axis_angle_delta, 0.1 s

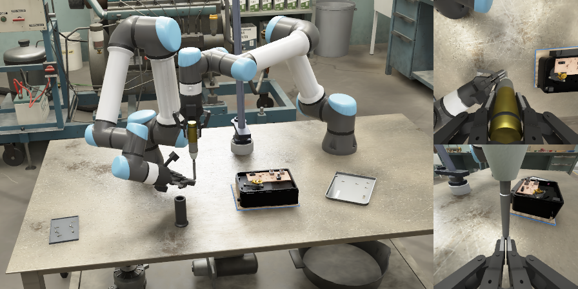R 373 -265 73, -31 84 -45, 94 34 0, 2. L 362 -241 264, 1 -1 -100, 12 99 -1, 37. Camera 2127 -376 1045, -90 11 -43, 14 99 -3

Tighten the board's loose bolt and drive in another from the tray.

right position: 0.0 0.0 0.0; rotation: -0.93 -0.05 -0.36 0.1; gripper: 0.0
left position: 0.0 0.0 0.1; rotation: -0.31 0.95 -0.06 0.1; gripper: 2.7
